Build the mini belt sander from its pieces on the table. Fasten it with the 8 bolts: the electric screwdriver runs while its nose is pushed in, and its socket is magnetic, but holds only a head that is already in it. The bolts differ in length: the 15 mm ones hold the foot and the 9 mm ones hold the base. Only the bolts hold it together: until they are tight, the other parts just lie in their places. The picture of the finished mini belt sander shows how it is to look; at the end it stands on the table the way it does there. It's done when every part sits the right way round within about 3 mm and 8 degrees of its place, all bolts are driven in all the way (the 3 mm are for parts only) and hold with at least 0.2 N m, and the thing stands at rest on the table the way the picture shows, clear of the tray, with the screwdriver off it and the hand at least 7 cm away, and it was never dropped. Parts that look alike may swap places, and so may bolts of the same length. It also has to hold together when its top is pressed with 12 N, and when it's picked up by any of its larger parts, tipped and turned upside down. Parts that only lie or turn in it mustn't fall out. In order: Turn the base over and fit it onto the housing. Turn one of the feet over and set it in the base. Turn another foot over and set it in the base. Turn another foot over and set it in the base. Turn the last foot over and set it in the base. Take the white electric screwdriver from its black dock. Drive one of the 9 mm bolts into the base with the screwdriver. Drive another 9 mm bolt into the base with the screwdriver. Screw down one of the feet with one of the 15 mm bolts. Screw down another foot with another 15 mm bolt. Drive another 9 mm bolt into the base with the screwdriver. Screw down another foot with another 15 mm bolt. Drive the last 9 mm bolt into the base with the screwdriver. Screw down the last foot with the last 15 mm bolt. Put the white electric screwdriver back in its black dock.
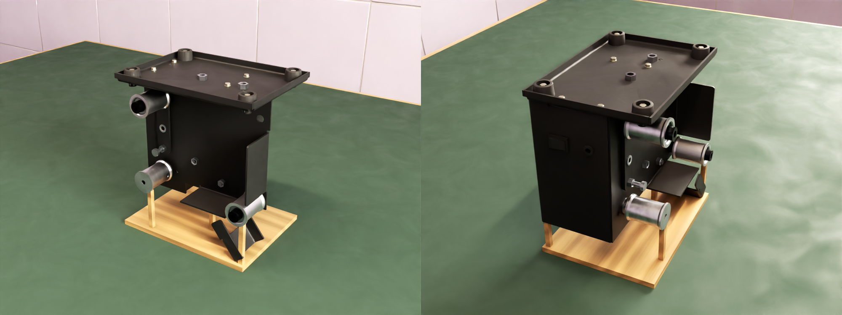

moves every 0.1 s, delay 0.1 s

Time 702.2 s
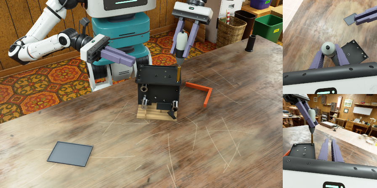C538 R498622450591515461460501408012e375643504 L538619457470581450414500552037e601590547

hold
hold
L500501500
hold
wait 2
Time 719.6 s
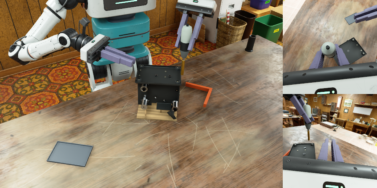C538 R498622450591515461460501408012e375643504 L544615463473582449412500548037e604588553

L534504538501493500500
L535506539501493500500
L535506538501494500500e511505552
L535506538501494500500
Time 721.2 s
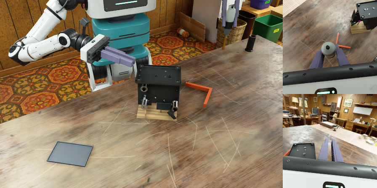C538 R498622450591515461460501408012e375644504 L604625531495581442400500508037e594598639

L534505538500493500500e479507520
Re499497503 L535505537500493500500
L535504537501493500500e484505513
L535505539501493499500
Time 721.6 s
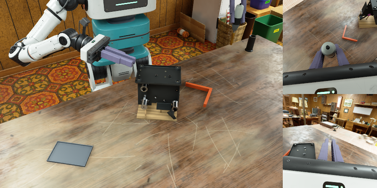C538 R498622450591515461460501408012e375643504 L620628547501581442400500498037e584599649

L535507539500493499500
L536506539500493500500
L536505539501493500500
L536506540501493500500e497503502
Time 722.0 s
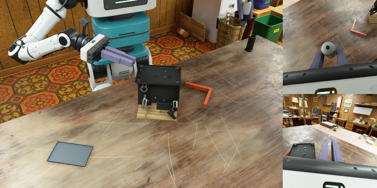C538 R498622450591515461460501408012e375642505 L637631567508581442401500486037e578601653

L536505540500492500500
L535504540500492499500
L534504540501493499500
L534505540501493500500
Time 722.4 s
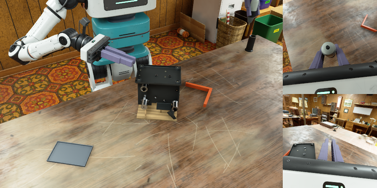C538 R498622450591515461460501408012e375643504 L653634585514581443403500476037e578602653

L533506538501493500500
L529508533501494499500
L524508528500494499500
L518506520500496499500
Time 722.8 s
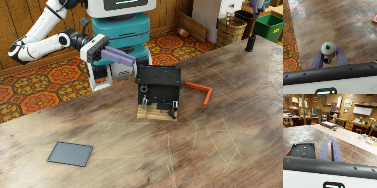C538 R498622450591515461460501408012e375643504 L666637601519582445406500467037e582601650

L512505514500497499500
L506504507
L502503502
hold
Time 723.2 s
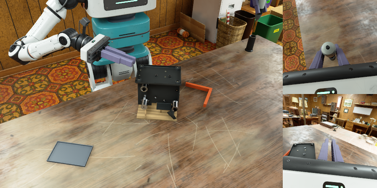C538 R498622450591515461460501408012e375643504 L671640607522581446407500463037e583601650

hold
hold
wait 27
L499500500
L499502500
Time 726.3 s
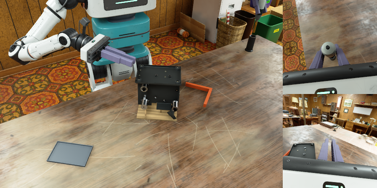C538 R498622450591515461460501408012e375643504 L671640606522581446407500463037e583601649

L500507500501500500500
L501514500
L501521499
L500528499
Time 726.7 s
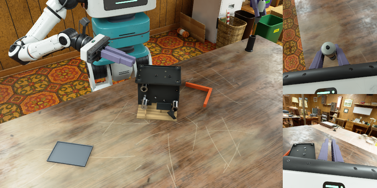C538 R498622450591515461460501408012e375643504 L671645606522582446407500463037e583602650

L500531500
L500532501
L500531502501500501500
L500526501
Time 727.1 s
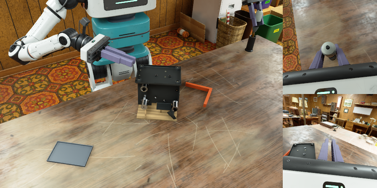C538 R498622450591515461460501408012e375643504 L671660606521582446407500463037e582607650

L500519500
L499512500
L499507501
L499503501
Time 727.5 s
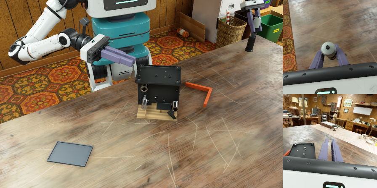C538 R498622450591515461460501408012e375643504 L671668606521582447407500463037e582610649

hold
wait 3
L499501501500500500500
hold
hold
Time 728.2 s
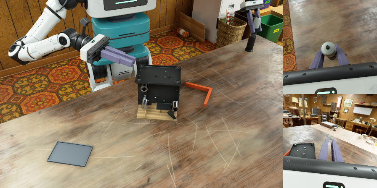C538 R498622450591515461460501408012e375643504 L671668606521582446407500463037e582611649

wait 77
L500502500501500501529
hold
hold
L499502501500500500500
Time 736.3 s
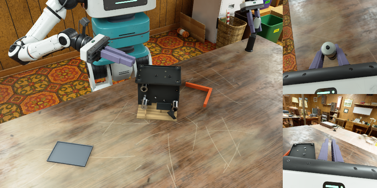C538 R498622450591515461460501408012e375643504 L671668606521582447407500463037e582611649

hold
hold
hold
hold
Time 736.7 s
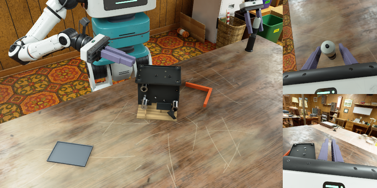C538 R498622450591515461460501408012e375643504 L671669606521582447407500463066e582611649

L500499500
L500497501
L499494503
L498491506
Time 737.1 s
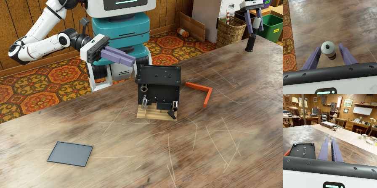C538 R498622450591515461460501408012e375643504 L671668607521582447407500463066e582611649

L497488508
L496484510
L495482512
L494482513
